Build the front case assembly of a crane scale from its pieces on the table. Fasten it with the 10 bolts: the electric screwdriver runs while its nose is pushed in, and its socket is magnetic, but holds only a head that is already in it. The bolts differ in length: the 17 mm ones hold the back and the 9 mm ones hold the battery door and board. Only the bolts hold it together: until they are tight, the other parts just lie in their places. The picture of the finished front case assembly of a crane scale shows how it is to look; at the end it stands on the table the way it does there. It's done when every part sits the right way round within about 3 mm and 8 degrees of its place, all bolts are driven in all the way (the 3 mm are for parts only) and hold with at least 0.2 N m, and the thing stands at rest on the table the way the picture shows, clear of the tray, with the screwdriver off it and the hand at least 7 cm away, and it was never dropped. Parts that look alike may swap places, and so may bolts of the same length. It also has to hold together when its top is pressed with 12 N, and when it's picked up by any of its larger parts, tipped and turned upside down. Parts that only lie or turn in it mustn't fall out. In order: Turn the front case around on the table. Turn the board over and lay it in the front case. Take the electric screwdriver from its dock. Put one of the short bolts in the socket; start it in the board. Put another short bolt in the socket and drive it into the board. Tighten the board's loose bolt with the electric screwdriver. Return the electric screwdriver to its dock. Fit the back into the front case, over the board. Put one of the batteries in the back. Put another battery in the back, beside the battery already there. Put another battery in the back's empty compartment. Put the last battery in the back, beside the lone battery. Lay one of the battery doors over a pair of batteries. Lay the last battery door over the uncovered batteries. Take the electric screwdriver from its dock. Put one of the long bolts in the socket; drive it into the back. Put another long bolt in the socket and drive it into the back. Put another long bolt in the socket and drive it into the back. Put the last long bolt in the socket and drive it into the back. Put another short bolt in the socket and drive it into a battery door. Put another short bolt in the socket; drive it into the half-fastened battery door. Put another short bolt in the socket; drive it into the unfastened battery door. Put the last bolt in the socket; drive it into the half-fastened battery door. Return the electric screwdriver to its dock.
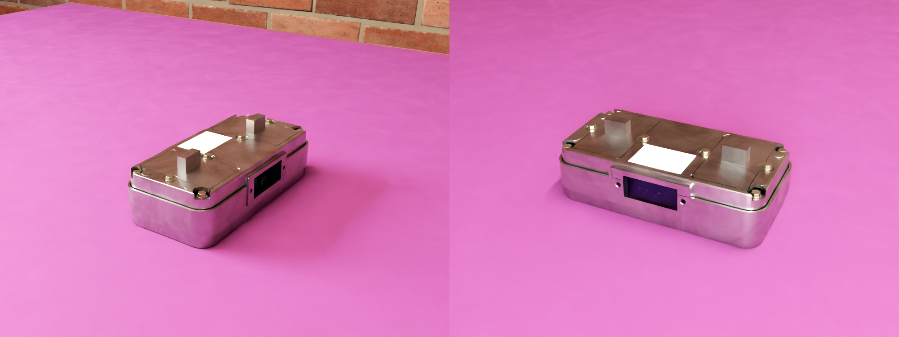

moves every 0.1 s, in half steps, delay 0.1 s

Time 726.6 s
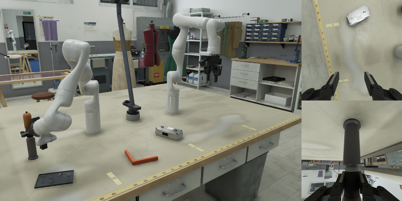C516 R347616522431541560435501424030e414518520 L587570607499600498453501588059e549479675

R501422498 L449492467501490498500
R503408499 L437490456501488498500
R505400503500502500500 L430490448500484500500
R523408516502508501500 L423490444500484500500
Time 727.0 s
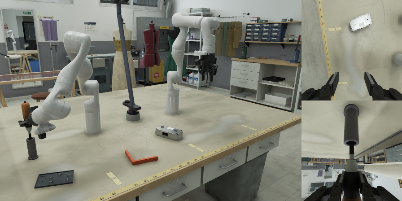C516 R347600522431542559435501424030e414507530 L576568599499600498446501584059e546480672

R549424532502514501500 L423490444500484500500
R572452544502518501500 L423490444500484500500
R583474552501522503500 L423492444500484500500
R590490556502526501500 L423488444499484502500
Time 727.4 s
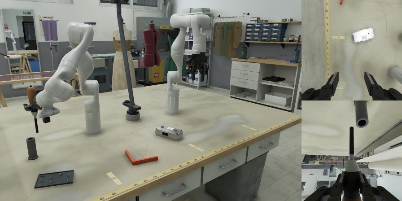C516 R358586529438542566427501431030e417500538 L560566587500600499435501576059e542482664

R592494557502526501500 L424486447499484502500
R592492557500526500500 L425488445500484500500
R592492557501526498500 L424490447500486500500
R593494555501526498500 L433492452500486500500
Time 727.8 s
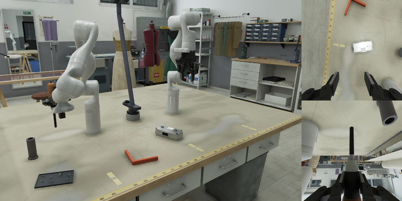C516 R378584542450542576416500445030e422498542 L543563576500600498427501568059e536487653

R595494556503526499500 L442492456499488502500
R595494556503526499500 L455496465499490502500
R596494554500526500500 L469498477500494500500
R599496549500528500500 L484498487500496500500
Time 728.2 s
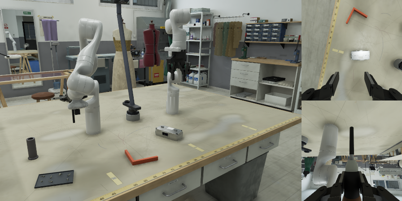C516 R398583554465542584408501461030e427496546 L531561567500600498421501561059e532491646

R601498543501528498500 L494500495
R601498539503528499500
R602500537501526498500
R605504532501528498500
